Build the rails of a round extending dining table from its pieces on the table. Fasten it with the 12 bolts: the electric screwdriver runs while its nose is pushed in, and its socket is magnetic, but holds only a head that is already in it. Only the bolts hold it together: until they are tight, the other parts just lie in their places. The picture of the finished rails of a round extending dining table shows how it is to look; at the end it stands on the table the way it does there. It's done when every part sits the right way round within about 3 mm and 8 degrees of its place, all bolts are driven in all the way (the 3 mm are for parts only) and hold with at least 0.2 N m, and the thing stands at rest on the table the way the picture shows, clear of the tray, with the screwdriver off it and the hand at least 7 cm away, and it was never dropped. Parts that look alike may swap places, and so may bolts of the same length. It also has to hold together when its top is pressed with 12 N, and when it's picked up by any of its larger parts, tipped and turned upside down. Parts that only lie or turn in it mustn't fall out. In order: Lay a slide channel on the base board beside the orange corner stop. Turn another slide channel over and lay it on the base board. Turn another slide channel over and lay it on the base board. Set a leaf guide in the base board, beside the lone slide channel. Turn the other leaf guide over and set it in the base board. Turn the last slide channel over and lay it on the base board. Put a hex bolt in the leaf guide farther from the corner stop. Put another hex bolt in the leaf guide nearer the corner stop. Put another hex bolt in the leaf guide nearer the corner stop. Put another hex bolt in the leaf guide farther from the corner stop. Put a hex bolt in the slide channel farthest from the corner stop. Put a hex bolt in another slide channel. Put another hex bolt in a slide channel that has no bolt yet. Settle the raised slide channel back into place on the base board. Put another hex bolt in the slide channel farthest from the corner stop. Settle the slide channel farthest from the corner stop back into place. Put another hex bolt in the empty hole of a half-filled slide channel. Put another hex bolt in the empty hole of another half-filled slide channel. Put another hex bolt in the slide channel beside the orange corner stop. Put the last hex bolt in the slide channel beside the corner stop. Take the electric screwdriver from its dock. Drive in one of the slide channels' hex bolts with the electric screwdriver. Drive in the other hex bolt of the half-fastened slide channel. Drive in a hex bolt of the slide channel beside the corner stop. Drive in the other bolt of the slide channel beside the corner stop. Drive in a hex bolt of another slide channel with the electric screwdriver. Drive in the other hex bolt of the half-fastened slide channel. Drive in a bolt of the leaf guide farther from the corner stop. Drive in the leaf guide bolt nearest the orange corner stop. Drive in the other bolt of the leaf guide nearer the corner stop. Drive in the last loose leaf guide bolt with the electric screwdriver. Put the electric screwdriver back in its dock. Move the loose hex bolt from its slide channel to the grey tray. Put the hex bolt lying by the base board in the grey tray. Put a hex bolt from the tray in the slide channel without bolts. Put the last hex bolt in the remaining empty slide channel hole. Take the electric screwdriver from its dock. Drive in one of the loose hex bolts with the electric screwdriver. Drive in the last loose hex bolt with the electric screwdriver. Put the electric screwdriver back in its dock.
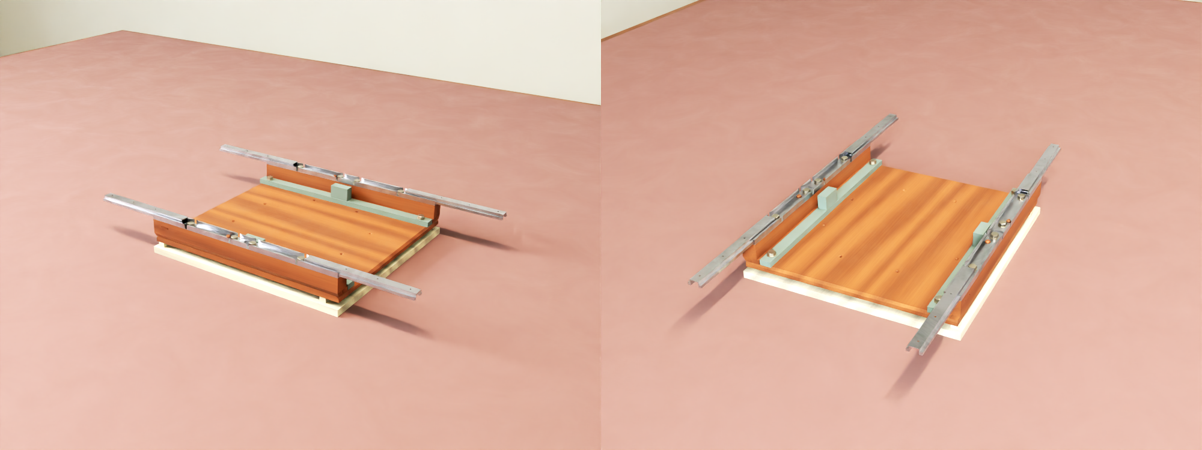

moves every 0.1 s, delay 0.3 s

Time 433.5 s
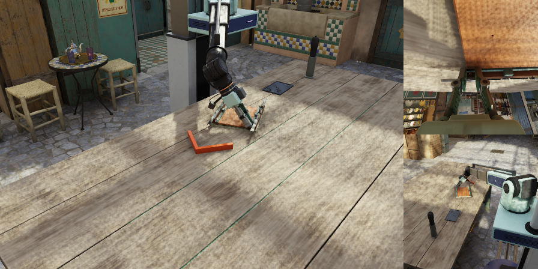C530 R543645525555582482532500595017e514592560

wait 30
R500499500
R501490500
R501479501500500501500
R507468510501498503500
R513464523502495506505
R522471539503491509500
R528482551503488512500
R532493558503487513500
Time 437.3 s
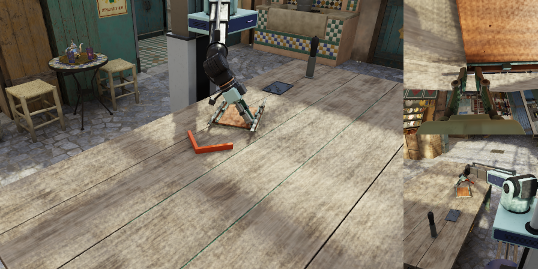C530 R543639526554582482532500595017e515587560

R533498560503486514500
R533500561502486515500
R532500561502486515500
R533499560501486515500
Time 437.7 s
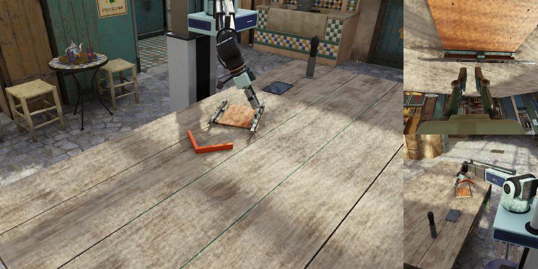C530 R553632543544590491519500598018e530576574

R533498560501486515500
R533498559500486515500
R532499560499486515500
R532499559498486515500
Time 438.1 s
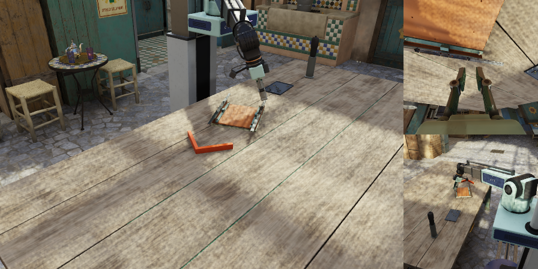C530 R563632560530595498505500600022e543574586

R532499559498486515500
R533498559498486515500
R533498559497486514500
R532498559497486514500
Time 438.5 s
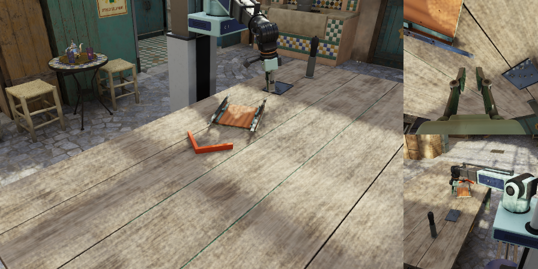C530 R575631582511599501487501599022e564571608

R532499560496486514500
R532499560496486514500
R532498559495486514500
R531498555495486513500
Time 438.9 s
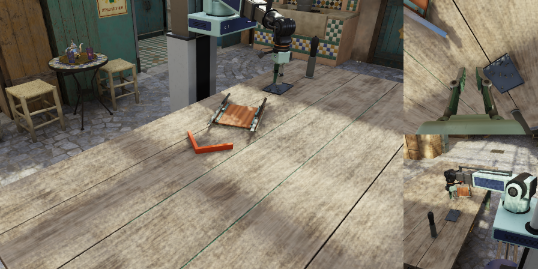C530 R584631599497600498473501596022e576570623

R529498550494487511500
R525498543495489509500
R521499537496491508500
R516499528497494506500
